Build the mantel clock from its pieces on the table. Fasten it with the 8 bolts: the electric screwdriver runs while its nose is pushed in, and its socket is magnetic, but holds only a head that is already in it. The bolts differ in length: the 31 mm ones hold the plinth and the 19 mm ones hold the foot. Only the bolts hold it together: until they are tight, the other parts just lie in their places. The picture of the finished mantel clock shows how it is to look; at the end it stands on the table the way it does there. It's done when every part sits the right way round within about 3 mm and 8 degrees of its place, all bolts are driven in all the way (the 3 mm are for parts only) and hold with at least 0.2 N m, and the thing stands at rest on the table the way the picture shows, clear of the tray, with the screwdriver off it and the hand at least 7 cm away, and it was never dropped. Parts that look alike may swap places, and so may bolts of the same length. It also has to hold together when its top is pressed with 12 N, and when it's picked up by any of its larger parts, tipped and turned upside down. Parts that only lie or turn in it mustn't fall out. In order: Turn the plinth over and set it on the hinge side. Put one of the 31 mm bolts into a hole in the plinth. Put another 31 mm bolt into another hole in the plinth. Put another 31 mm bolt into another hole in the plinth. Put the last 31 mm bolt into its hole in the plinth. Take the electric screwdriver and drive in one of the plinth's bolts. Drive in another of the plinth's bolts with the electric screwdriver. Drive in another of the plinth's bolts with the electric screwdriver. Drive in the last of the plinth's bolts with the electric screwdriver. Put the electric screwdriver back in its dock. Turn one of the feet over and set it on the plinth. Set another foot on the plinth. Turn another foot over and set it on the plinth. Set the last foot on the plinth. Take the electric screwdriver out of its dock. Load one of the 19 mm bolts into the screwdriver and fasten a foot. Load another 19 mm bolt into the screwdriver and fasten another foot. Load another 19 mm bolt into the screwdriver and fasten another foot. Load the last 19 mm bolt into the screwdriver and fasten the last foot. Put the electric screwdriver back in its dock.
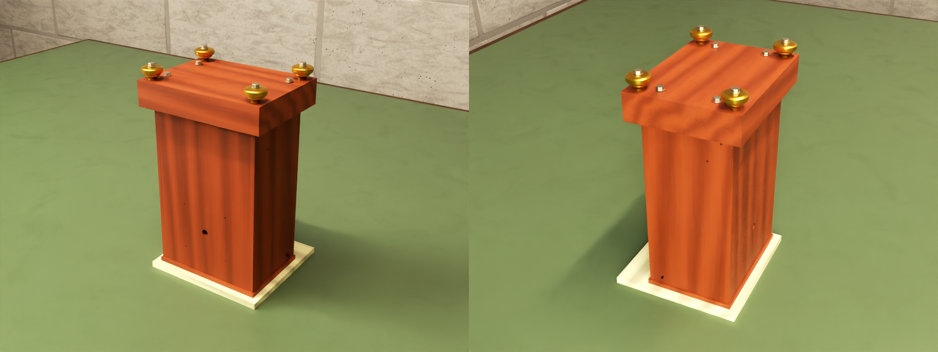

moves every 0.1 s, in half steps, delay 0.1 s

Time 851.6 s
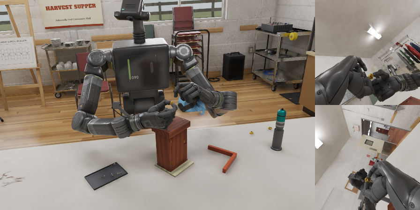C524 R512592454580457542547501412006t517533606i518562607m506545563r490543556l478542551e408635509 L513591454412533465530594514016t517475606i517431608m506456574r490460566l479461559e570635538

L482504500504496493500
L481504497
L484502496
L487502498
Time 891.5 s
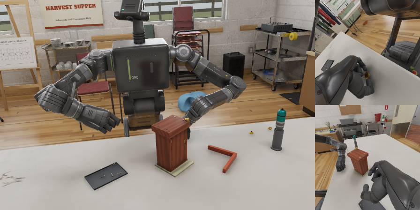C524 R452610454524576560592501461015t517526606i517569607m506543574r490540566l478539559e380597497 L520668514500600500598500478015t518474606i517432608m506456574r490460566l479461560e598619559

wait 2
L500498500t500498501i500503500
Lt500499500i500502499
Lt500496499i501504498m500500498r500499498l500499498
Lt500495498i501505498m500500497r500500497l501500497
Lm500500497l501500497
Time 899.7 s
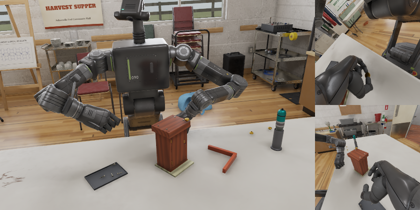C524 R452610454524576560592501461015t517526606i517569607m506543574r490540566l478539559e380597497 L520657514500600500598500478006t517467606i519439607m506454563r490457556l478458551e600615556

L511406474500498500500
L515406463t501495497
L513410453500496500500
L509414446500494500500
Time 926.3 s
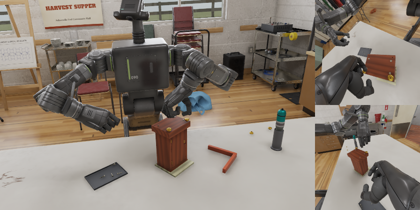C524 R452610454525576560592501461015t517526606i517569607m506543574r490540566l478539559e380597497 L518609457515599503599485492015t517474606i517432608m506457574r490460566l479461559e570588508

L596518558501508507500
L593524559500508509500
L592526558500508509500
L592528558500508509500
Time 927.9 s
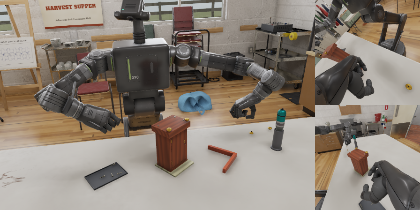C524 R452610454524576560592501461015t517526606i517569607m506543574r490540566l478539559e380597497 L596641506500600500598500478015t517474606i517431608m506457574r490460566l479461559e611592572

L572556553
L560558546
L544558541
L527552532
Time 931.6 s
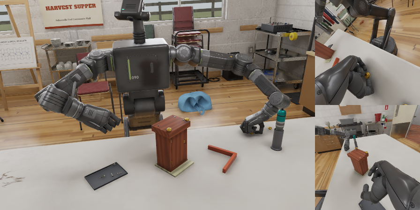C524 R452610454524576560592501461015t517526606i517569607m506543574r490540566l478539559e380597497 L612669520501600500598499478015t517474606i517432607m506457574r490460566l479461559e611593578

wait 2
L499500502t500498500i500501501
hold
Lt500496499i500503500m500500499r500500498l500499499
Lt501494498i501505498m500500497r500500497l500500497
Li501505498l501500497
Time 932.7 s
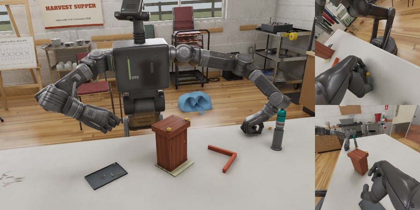C524 R452610454524576560592501461015t517526606i517569607m506543574r490540566l478539559e380597497 L612669520501600500598499478006t518468605i518437606m506457569r491460561l479460554e611593577

Lt500496499i500504500m500500497l500500498
Lt500495499m500500497r500499497l500500498
Li500505500m500500497l500499498
Li501505499
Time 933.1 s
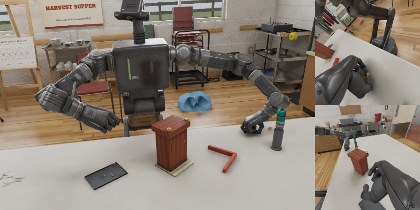C524 R452610454524576560592501461015t517526606i517569607m506543574r490540566l478539559e380597497 L612669520501600500598499478005t518467605i518438607m506457565r491459558l479460552e611593578

L499500502m500499498r499499499
Lr499499499l500499499
Lm500499499
L499500502r500499499
hold
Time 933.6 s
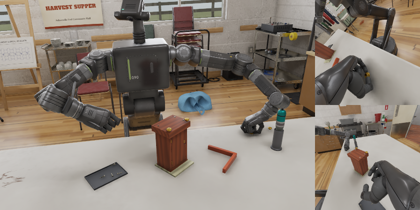C524 R452610454524576560592501461015t517526606i517569607m506543574r490540566l478539559e380597497 L612669520501600500598499478006t518467606i518438607m506455563r490458556l478458551e611593578

Lr500499499
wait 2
Le487546512
hold
L500498504t500495498
L500492504500500500500
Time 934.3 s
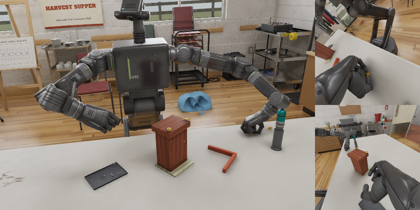C524 R452610454524576560592501461015t517526606i517569607m506543574r490540566l478539559e380597497 L611669520501600500598499478006t518467606i518438607m506455563r490457556l478458551e610599579

L499486502
L497482501
L497484501
L499488502
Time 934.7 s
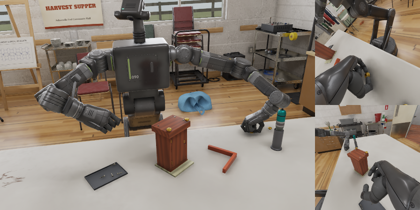C524 R452610454524576560592501461015t517526606i517569607m506543574r490540566l478539559e380597497 L611667520500600500598500478005t518467606i518438607m506455563r490457556l478458551e610598580

hold
hold
hold
Li501505497
hold
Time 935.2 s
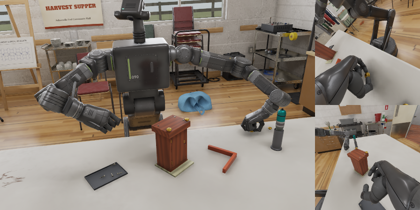C524 R452610454524576560592501461015t517526606i517569607m506543574r490540566l478539559e380597497 L612666520500600500598500478005t518467606i518438607m506455563r490457556l478458551e610597580

hold
L497496501
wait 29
Li501506497
hold
hold
Lt501495499
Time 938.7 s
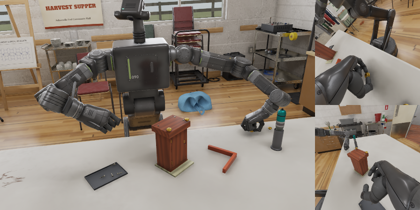C524 R452610454524576560592501461015t517526606i517569607m506543574r490540566l478539559e380597497 L611666520500600500598500478006t518467606i518438607m506455563r490457556l478458551e610597580

hold
hold
Lt500495498
R502496501 L497492501
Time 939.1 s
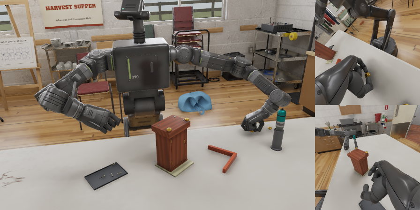C524 R452610454524576560592501461015t517526606i517569607m506543574r490540566l478539559e380597497 L611666520500600500598500478006t518467607i519438607m506455563r490457556l478458551e610597580

R509494500504502497500 L497486501
R526492498509504491500 L496470498499498502500
R541488494516508486500 L489454495499498506500
R556484491527514478500 L472440484499496511500
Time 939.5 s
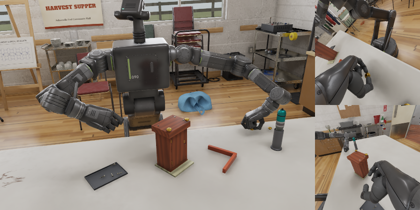C524 R457609454529572563591499459015t517526606i517569607m506543574r490540566l478539559e382597496 L611662520499600500598501479005t518467607i519439607m506455563r490457556l478458551e611596580

R565482488535520471500 L456430471497492514500t500495497
R565482486540522466500 L441428461497490519500
R560484488541522465500e528542503 L432434458497490523500
R559486490541522465500 L429440455495488527500
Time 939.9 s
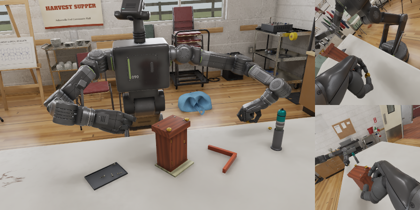C524 R471604451551545573584492446015t517526606i517569607m506543574r490540566l478539559e390603495 L601648513488599498598512484006t518468606i519439607m506455563r490457556l478458551e611594579

R558486492541522463500 L428442452496488529500
R559486494541522465500 L426446451495486531500
R561486495541522465500 L424450450495486531500
R567484501541522465500e533558524 L424450450494486533500e492524480
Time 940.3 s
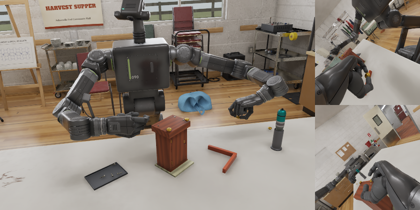C524 R487599448571502570570491429015t517526606i517569607m506543574r490540566l478539559e397618498 L582635501465593492593535494006t518468606i519439607m506455563r490457556l478458551e609601574

R572484503541522465500 L424452450493484535500
R571484511536518469500 L424454452493484535500
R565484518528516476500 L423456454496484534500
R551486519517510484500 L424458452496484534500
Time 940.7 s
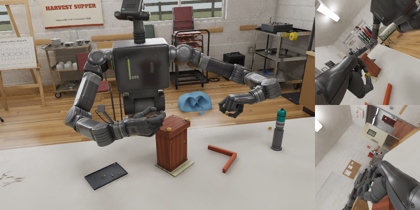C524 R501595449576471558559496420015t517526606i517569607m506543574r490540566l478539559e404627503 L568626491446583485584555501006t518468606i519439607m506455563r490457556l478458551e607605571

R536488518508504493500e517512506 L423458449493484535500
R519492512 L421458448493484535500
R510494507 L418456449493484535500e474540476
L420456450494484533500
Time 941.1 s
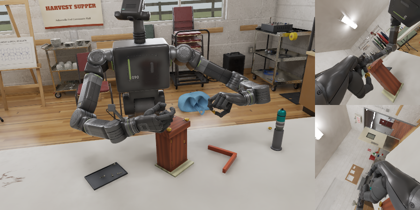C524 R508593452577464553556498417015t517526606i517569607m506543574r490540566l478539559e408630505 L550616479429566475566574508006t518468606i519439607m506455563r490457556l478458551e603614566

L422458451495484531500
R498498504 L418458449493484530500e446562461
L420458450494486529500
L419458452495488527500
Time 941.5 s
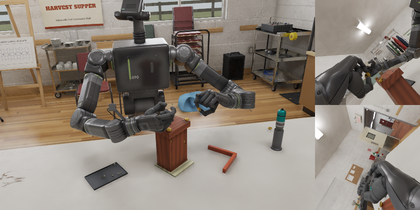C524 R509593452577464553557498418015t517526606i517569607m506543574r490540566l478539559e409630505 L533607468419547465546588511006t518468606i519439607m506455563r490457556l478458551e594624558

L421456453496488525500
L426458455496488521500
L435460460496490516500
L448468469496494512500
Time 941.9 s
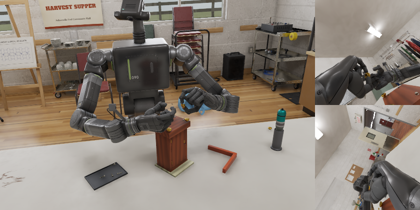C524 R509593452577464553557498418015t517526606i517569607m506543574r490540566l478539559e409630505 L517597457415532458530595512006t518468606i519439607m506455563r490457556l478458551e583632549

L460476477498496508500
L473484486500496504500
L486488493499496502500e496496491
L494494499
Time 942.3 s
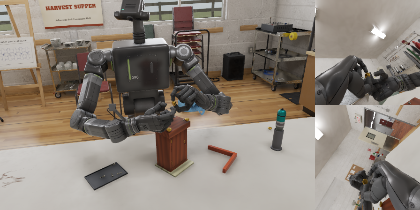C524 R509593452577464553557498418015t517526606i517569607m506543574r490540566l478539559e409630505 L509592452415527455524596512006t518468606i519439607m506455563r490457556l478458551e576634542

hold
hold
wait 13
Li500505497
hold
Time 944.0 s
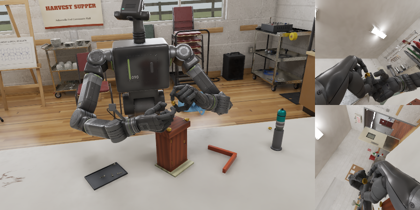C524 R509593452577464553557498418015t517526606i517569607m506543574r490540566l478539559e409630505 L509592452415527454524596512006t518468606i519439607m506455563r490457556l478458551e576633542

hold
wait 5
Lt499495498
hold
R501498503501502498500
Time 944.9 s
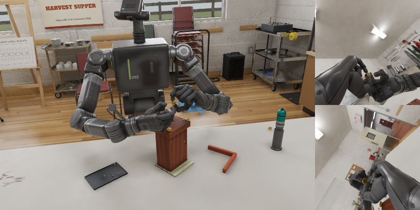C524 R509593452577464553557498418015t517526606i517569607m506543574r490540566l478539559e409630505 L509592452415527454524596512006t518468606i518439607m506455563r490457556l478458551e576633542

R502496505501504498500
R507494508503508499500
R511492510503510499500 Lt500494497
R512492511503508499500
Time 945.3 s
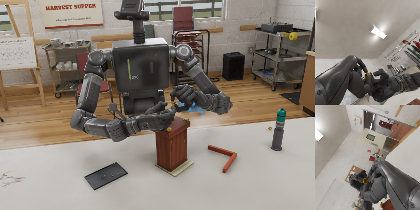C524 R510593452578463550554498416015t517526606i517569607m506543574r490540566l478539559e409631506 L509592452415527454524596512006t518468607i518439607m506455563r490457556l478458551e576633542

R512492511
R509492509
R506494505
hold
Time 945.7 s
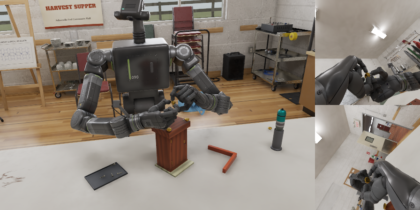C524 R513592454580462547551499414015t517526606i517569607m506543574r490540566l478539559e409632506 L509592452415527454524596512006t518468606i518439607m506455563r490457556l478458551e576633542

hold
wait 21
Rt500503500i500497499m500500499r500500499l500500499 Li501504498
Rt500505499i501495498m500500497r500500497l501500497
Rt500505499
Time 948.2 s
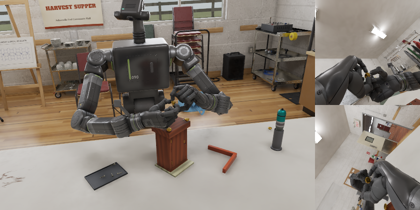C524 R513591454580462547551499414013t517527606i517567607m506543573r490540565l478539559e409632506 L509592452415527454524596512006t518467606i518438607m506455563r490457556l478458551e576633542

Rt500504499i500497499m500500497r500500497 Li501505498
Ri500498500m500500497r500500497l501500498
Ri500498500m500500497r500500497l500500498
Rt500502499i500498500m500500497r500500497l500500498
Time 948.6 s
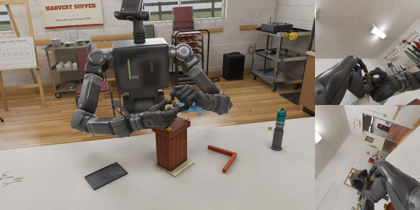C524 R513591454580462547551499414007t517531605i518563606m507543569r490540562l479539555e409632506 L509592452415527454524596512005t517467606i518438607m506455563r490457556l478458551e576633542

Rt500503499i500497500m500500497r500500497l500500498
Rt501504500m500500497l500501498
Ri501497500m500500497r500501498l500501498
Rt501504499i501496499
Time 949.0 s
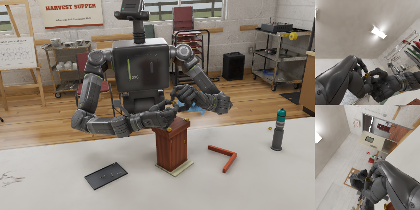C524 R513591454580462547551499414005t518532606i518562607m507543565r490540558l479540553e409632506 L510592452415527454524596512005t517467606i518438607m506455563r490457556l478458551e576633542

Rm500501498r500501498l500501499 Lt501495498
Rt500505499i500496499r499501499l500501499
Rm500501499
Rm500501499r499501499l500501499
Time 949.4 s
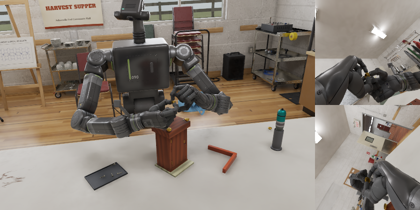C524 R513592454580462547551499414005t518532606i518561607m507544563r490541557l478541551e409632506 L510592452415527454524596512005t518467606i518438607m506455563r490457556l478458551e576633542

Rr500502499
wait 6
Lt500496498i500504498
Lt500499499i500501499
Lt500501500i500499500
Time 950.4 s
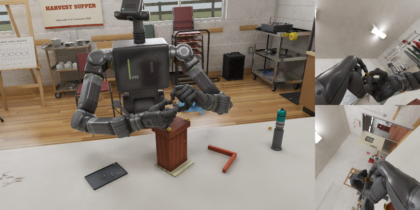C524 R513592454580462547551499414006t518533606i518562607m506545562r490543556l478542551e409632506 L510592452415527454524596512005t518467606i518438607m506455563r490457556l478458551e576633542

Lt500502500
Lt500503500i500498500
hold
Lt500502500i500497500
